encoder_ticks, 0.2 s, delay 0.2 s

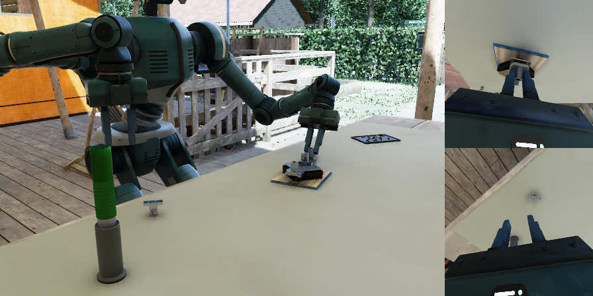R joints 89 78 -80 109 -87 98 -127, 399 -389 181, 0 0 -100, 37 93 0, 36. L joints 33 26 -15 91 -115 96 127, 515 173 64, 13 -57 -81, 98 21 0, 16. Torso joints 328. Base. Camera 1084 -836 379, -65 71 -26, 74 67 -1
3056,2930,1141,3288,1054,3169,607,36,2421,2338,1873,3082,736,3136,3495,16,328,0,0,2048

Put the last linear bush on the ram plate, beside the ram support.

3056,2930,1141,3288,1054,3169,607,36,2418,2338,1871,3079,735,3131,3491,11,328,0,0,2048
